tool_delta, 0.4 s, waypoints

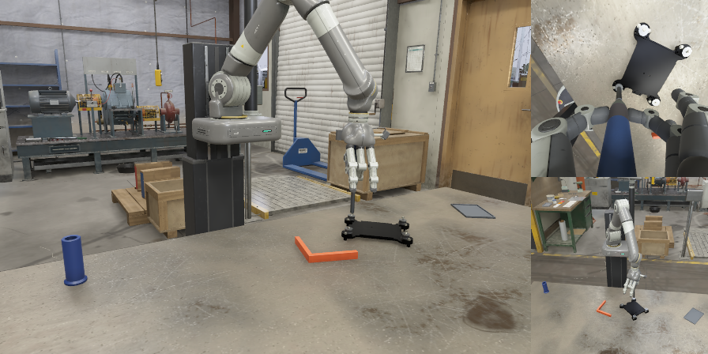R 278 271 1181, -1 100 0, 7 0 -100, 23, tips 0 -26 157, 30 94 176, 0 20 160, -30 94 176. Base. Camera 426, 0 22 98, 100 0 0

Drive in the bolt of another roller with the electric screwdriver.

R499500501500499500485t500515492m500476487r500500500 B500500500
